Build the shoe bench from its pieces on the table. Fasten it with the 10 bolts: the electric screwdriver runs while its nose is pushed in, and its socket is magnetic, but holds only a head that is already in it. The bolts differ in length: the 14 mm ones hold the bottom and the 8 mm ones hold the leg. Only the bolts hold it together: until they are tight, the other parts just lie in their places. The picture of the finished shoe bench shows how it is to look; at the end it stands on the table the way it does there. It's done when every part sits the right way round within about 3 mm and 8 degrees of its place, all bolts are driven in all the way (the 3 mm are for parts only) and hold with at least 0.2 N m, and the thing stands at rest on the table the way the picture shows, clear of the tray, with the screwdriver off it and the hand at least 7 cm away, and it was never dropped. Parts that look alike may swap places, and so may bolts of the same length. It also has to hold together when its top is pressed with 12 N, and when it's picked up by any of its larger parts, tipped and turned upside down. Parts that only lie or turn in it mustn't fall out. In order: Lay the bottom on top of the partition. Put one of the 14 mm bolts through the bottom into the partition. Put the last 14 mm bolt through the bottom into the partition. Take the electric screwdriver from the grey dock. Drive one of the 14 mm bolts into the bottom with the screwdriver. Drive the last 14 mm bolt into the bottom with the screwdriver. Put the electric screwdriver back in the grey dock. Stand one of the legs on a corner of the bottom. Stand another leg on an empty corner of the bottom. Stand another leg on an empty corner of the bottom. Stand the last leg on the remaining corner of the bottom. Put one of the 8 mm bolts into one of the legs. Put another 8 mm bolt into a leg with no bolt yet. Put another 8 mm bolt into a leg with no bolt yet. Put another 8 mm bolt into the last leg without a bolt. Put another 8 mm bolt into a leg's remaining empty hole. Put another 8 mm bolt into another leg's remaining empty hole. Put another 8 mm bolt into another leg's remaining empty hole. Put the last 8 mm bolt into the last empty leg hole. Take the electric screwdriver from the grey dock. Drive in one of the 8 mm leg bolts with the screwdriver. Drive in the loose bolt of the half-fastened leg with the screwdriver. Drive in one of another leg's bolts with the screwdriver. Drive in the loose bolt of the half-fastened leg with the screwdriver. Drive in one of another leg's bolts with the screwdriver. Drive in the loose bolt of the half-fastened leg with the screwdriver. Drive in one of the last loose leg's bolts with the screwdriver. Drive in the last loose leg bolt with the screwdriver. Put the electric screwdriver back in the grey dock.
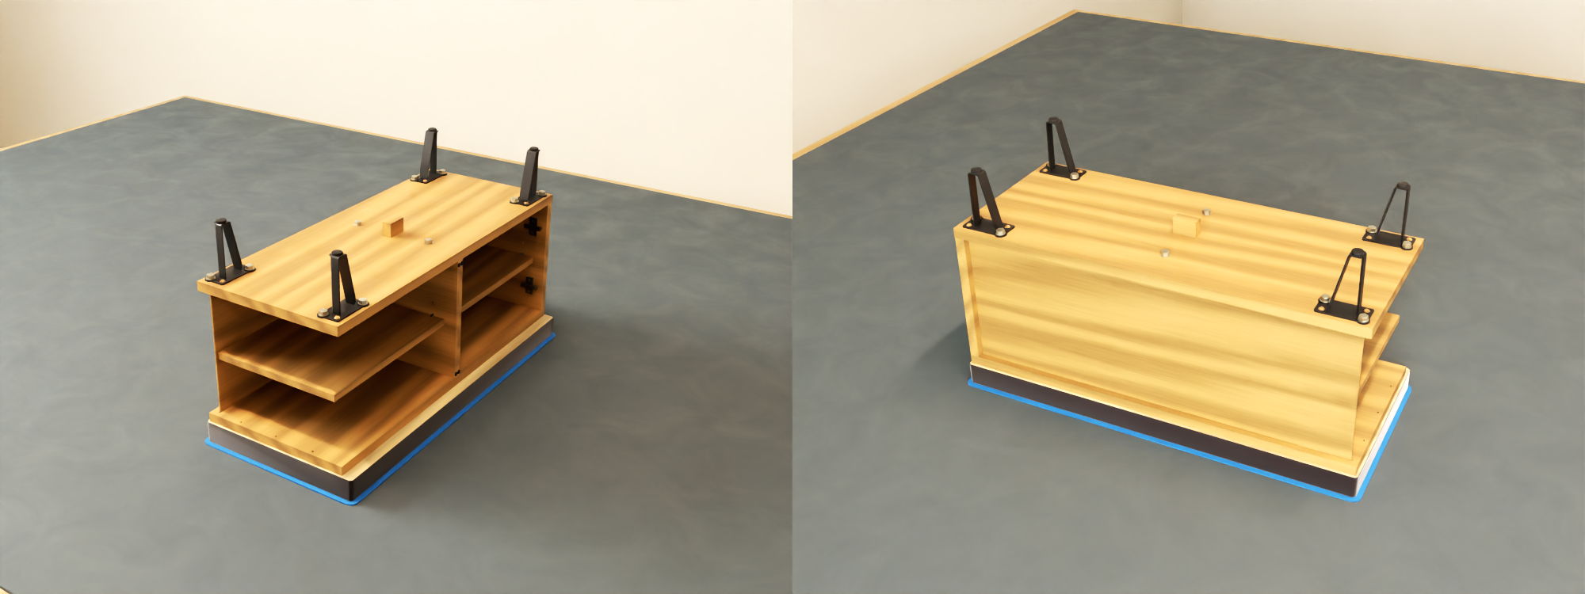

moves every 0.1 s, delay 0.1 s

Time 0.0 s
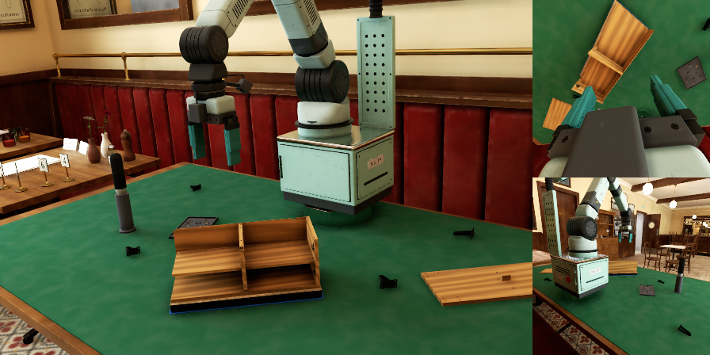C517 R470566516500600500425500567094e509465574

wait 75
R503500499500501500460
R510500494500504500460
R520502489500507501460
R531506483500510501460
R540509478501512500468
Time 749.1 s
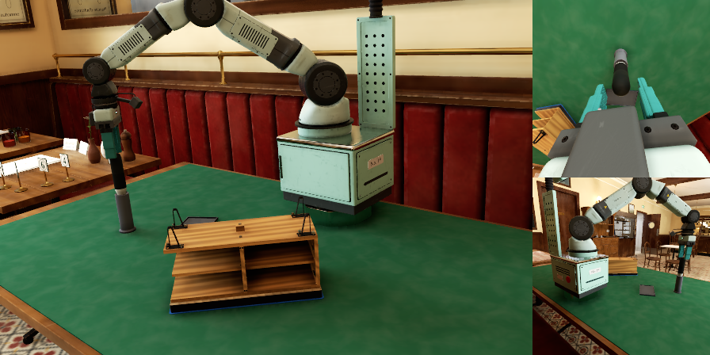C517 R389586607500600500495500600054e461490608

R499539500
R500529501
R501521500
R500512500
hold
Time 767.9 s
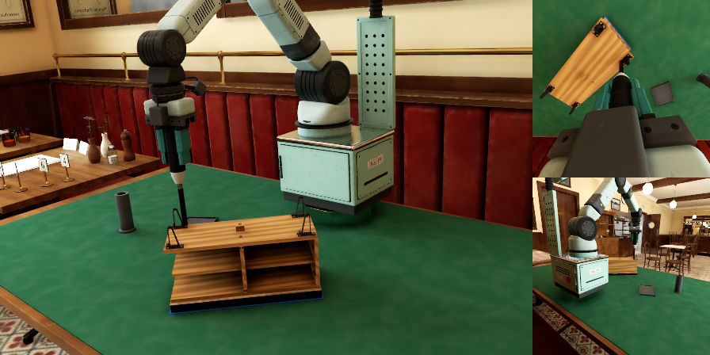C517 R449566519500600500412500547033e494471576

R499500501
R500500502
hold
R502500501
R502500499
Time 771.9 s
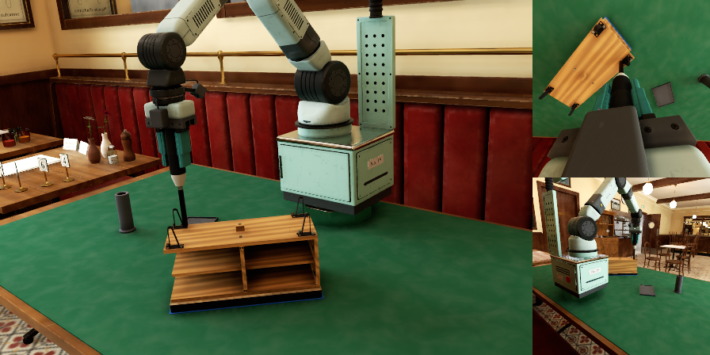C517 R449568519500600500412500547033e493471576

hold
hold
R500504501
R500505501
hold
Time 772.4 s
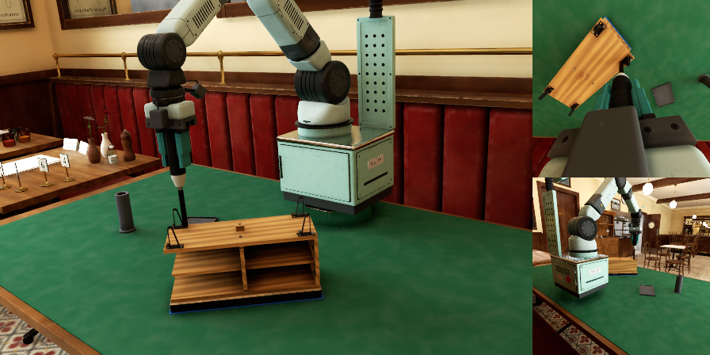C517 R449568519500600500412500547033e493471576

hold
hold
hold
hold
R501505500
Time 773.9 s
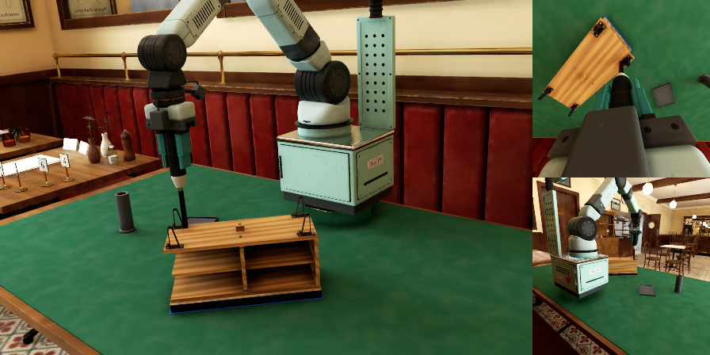C517 R449569519500600500412500547033e493472576

hold
hold
hold
hold
R500505501
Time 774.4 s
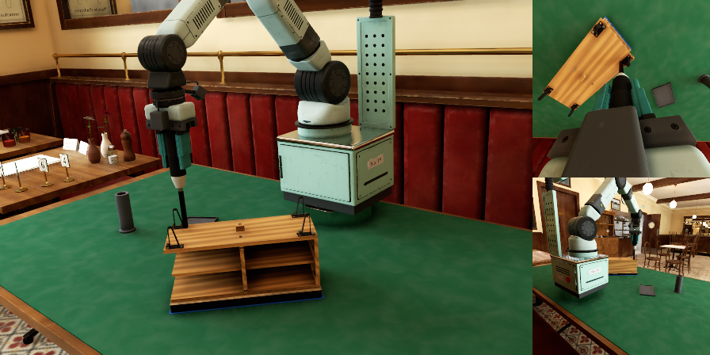C517 R449569519500600500412500547033e493472576

hold
hold
hold
hold
hold
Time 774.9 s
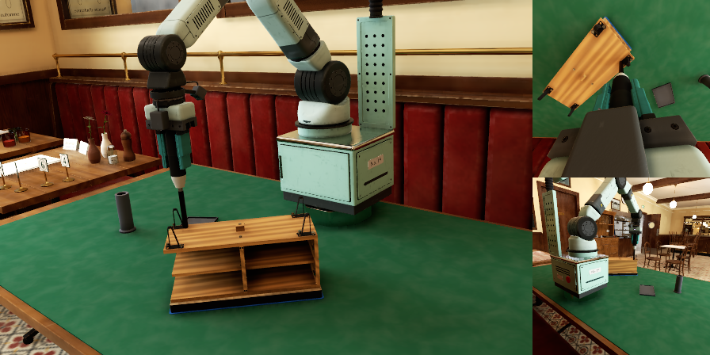C517 R449569519500600500412500547033e493472576

hold
hold
hold
hold
hold
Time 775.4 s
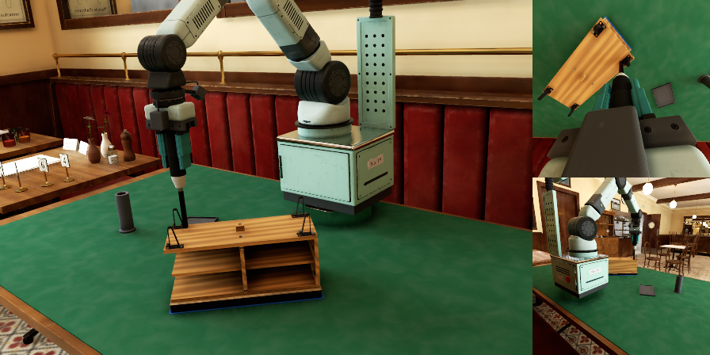C517 R449569519500600500412500547033e493472576

Re506501492
hold
R501504500
hold
hold
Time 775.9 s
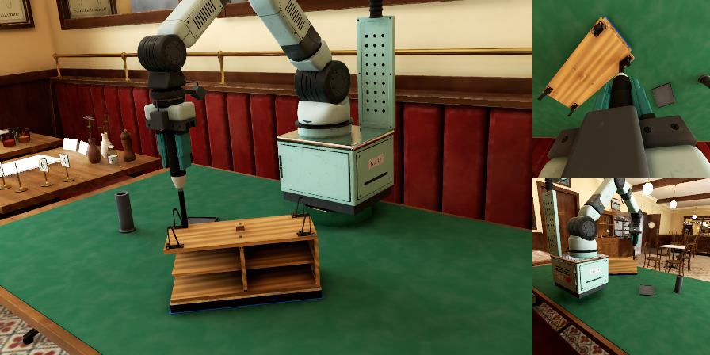C517 R449569519500600500412500547033e495471574

hold
hold
hold
hold
hold
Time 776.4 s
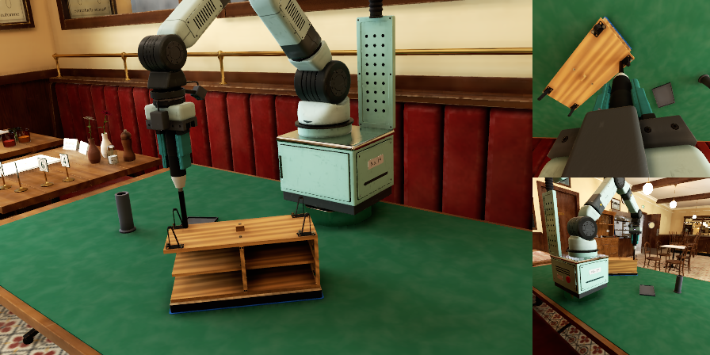C517 R449569519500600500412500547033e495471574

hold
hold
hold
hold
hold
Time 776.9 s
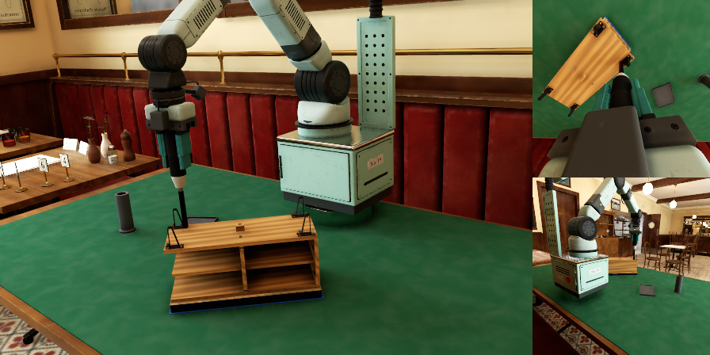C517 R449569519500600500412500547033e495471574

hold
hold
hold
hold
hold
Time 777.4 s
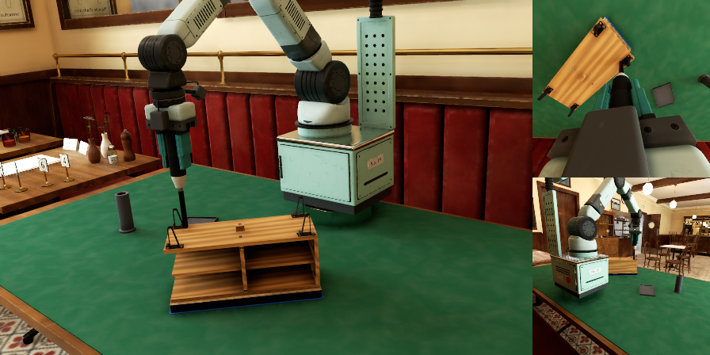C517 R449569519500600500412500547033e495471574

hold
hold
hold
hold
hold
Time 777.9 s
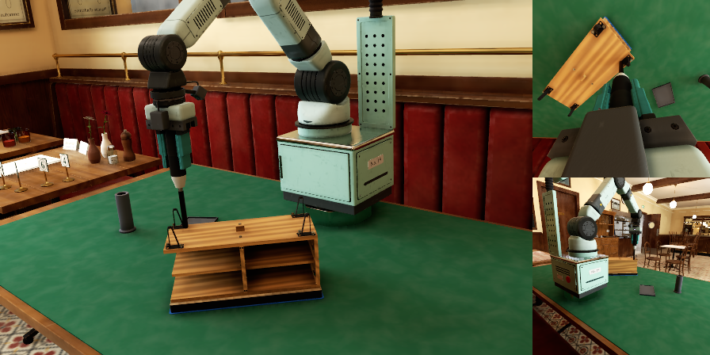C517 R449569519500600500412500547033e495471574

hold
hold
hold
hold
hold
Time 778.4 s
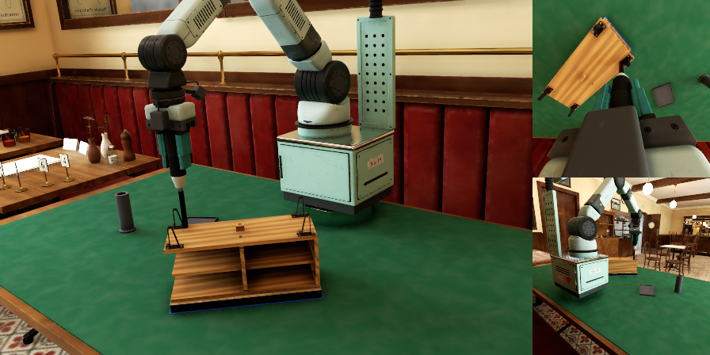C517 R449569519500600500412500547033e495471574

hold
R500499500
R501490500
R502479499
R502467499
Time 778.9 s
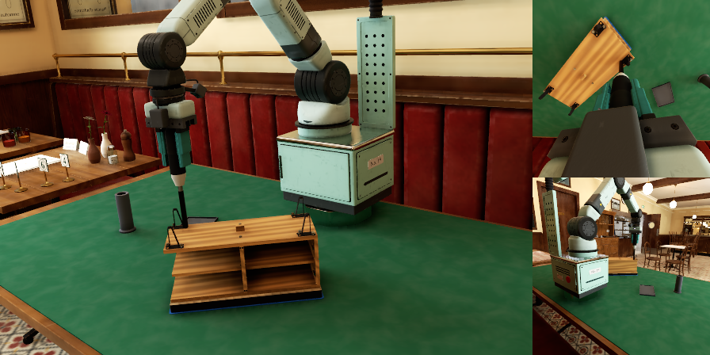C517 R450565519500600500412500547033e496470575

R492466503499500499500
R477472509498500499500
R471491511498500499500
R475512509500500499500
R487522505
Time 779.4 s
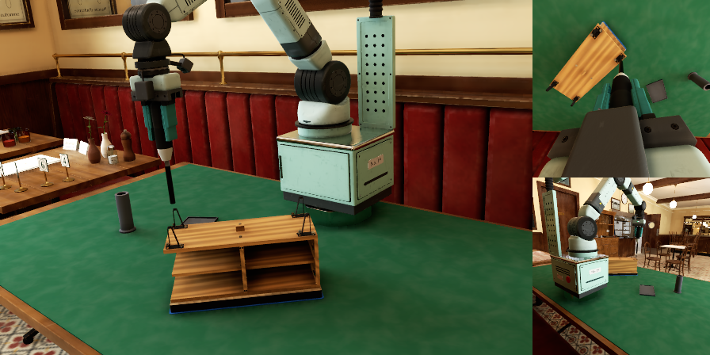C517 R441555521502600498412502547033e493471577

R495520502
R500512500
R501505500
hold
hold
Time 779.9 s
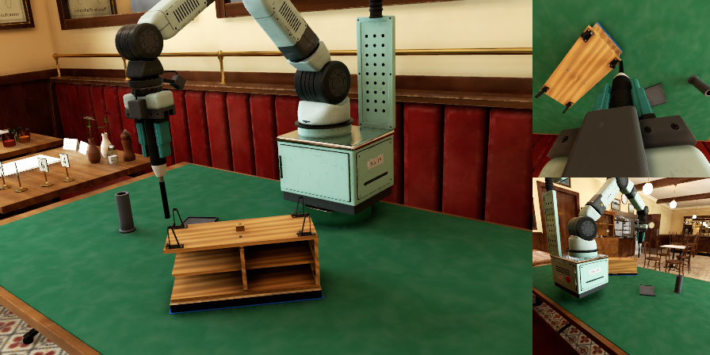C517 R439563522502600499412502547033e491473576

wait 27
R503501499
R506503499
R506505499
R504505499
R503504499
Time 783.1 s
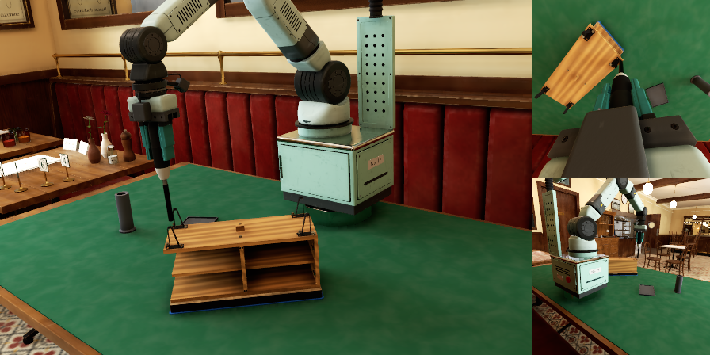C517 R441565522502600499412502547033e491473576

R501503500
R500502500
hold
R500500500
R500500500
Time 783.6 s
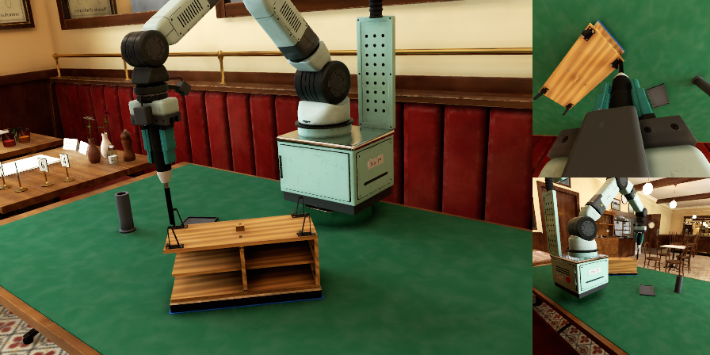C517 R441566522502600499412502547033e491473576

hold
R500500500
hold
hold
hold
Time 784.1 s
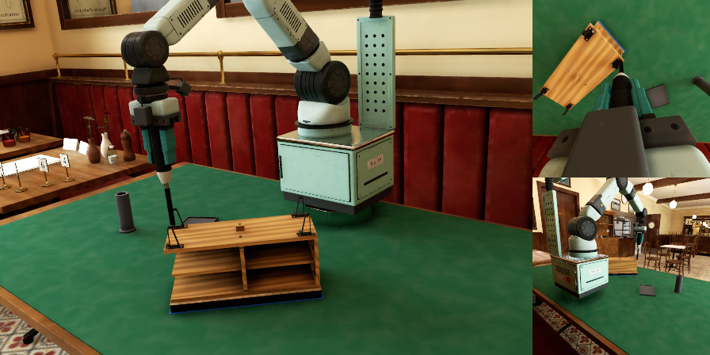C517 R441566522502600499412502547033e491473576

hold
hold
hold
R500500499
R500500498
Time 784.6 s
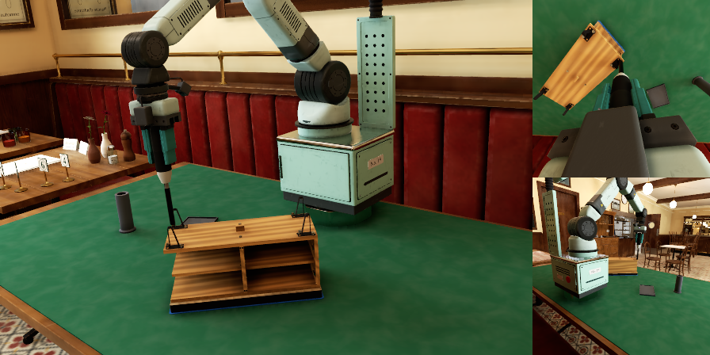C517 R441566521502600499412502547033e491473575

R500499498
R499499499
R499499500
R499499501
R499499502
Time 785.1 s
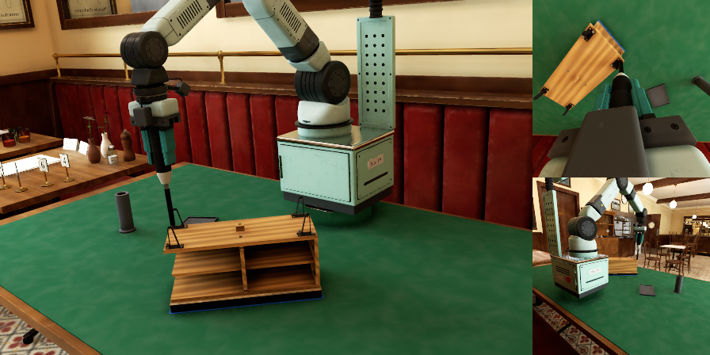C517 R441567521502600499412502547033e491473575

R500499502
R500500502
R501500501
R501500501
R502500500
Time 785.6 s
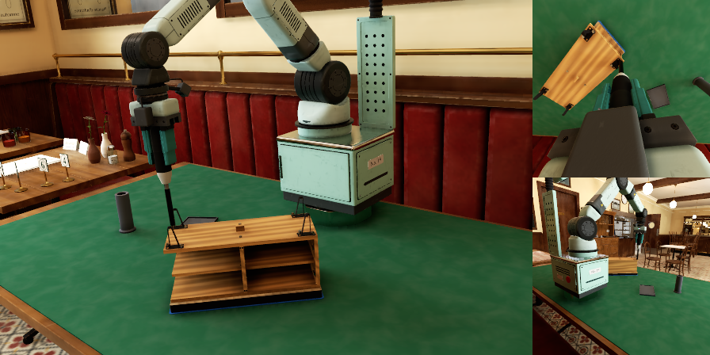C517 R441567522502600498412502547033e491473576

hold
R502500499
R501500499
R500500498
hold
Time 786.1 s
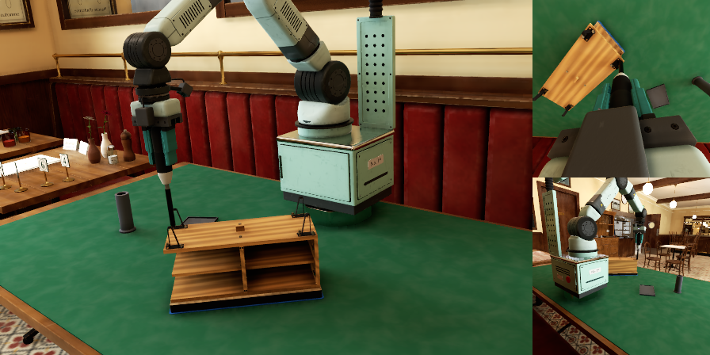C517 R441567521501600499412501547033e491473575

R499500498
R499500499
R500499501
hold
hold
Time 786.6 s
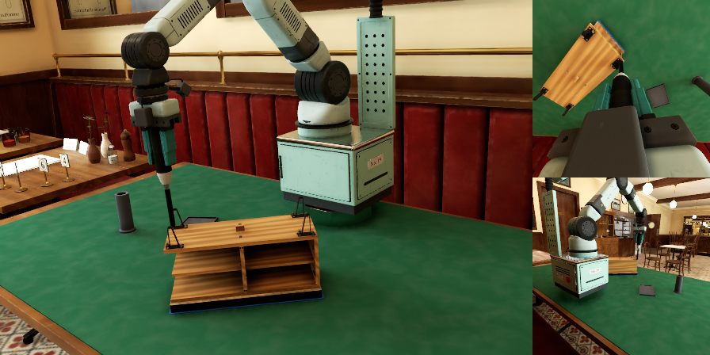C517 R441567521502600499412502547033e491473575

hold
hold
hold
hold
hold
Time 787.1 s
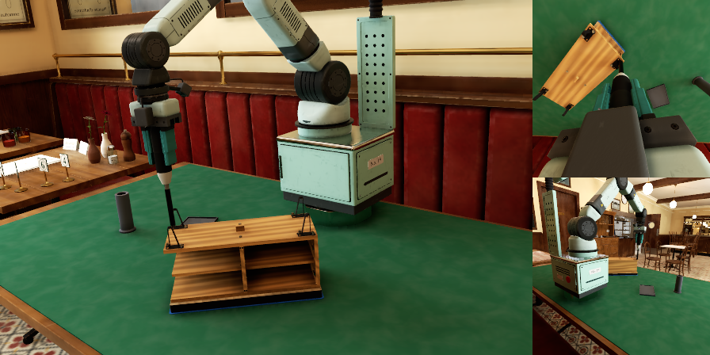C517 R441567521502600499412502547033e491473575

hold
hold
hold
hold
R500501501
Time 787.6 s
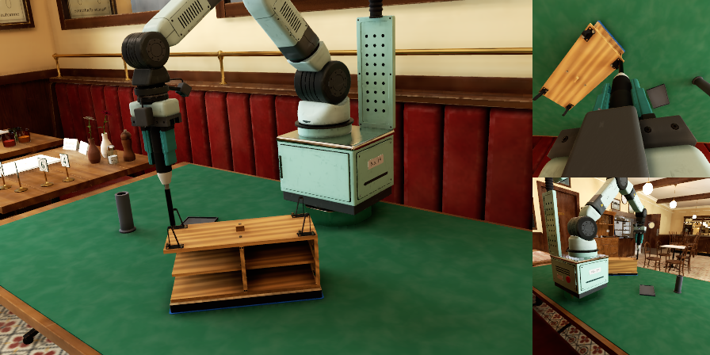C517 R441567521502600499412502547033e491473575

R500504501
R500506501
R501506501
hold
hold
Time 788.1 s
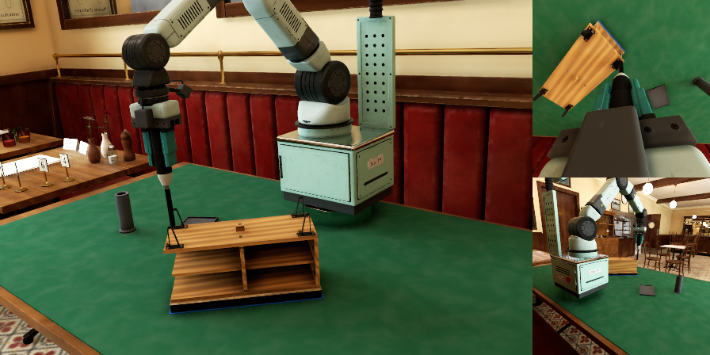C517 R441568522502600499412502547033e491473575

hold
R500505501
hold
hold
R501505500
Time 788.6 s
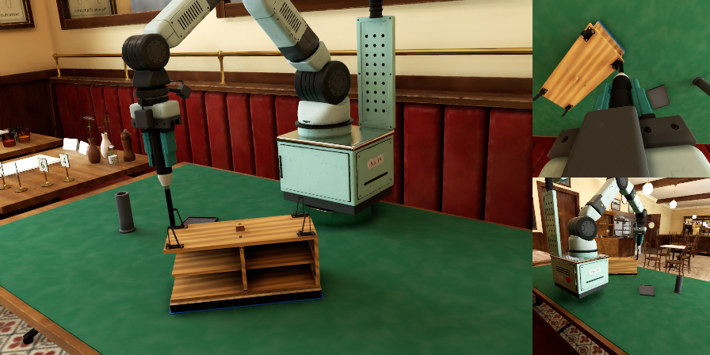C517 R441568522502600499412502547033e491473575

hold
hold
R500505501
hold
hold
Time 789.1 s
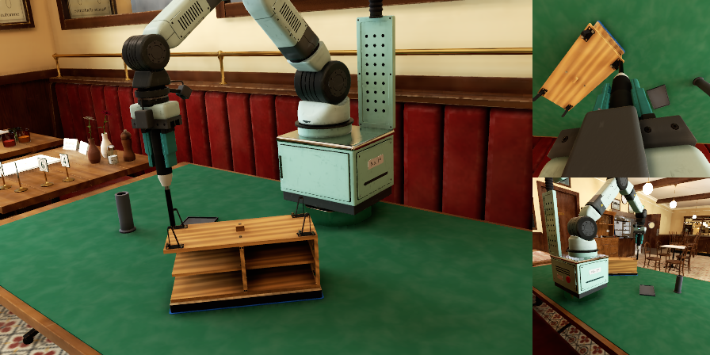C517 R441568522502600499412502547033e491473575

hold
R501505501
hold
hold
R500505501
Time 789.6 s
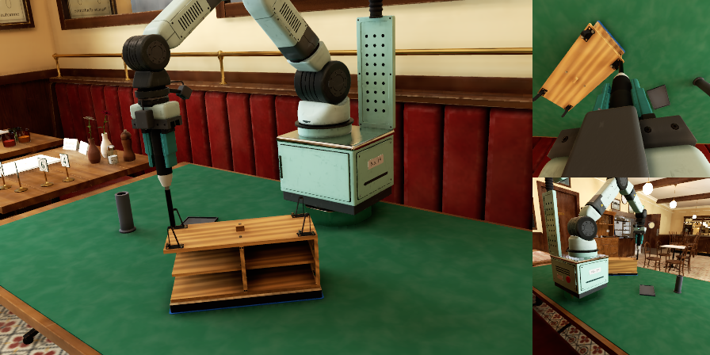C517 R441568522502600499412502547033e491473575

hold
hold
R501506501
hold
R501505501
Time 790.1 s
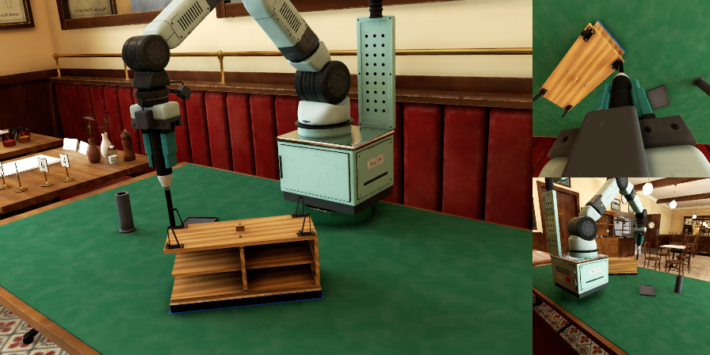C517 R441568522502600499412502547033e491473575

hold
hold
R500505500
hold
hold
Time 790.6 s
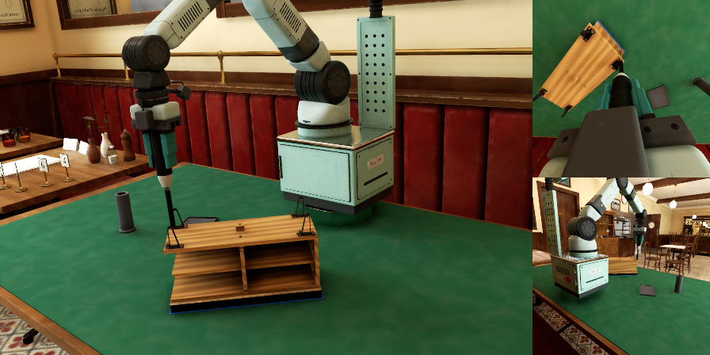C517 R441569521502600499412502547033e491474575

R501505501
hold
hold
R500505501
hold
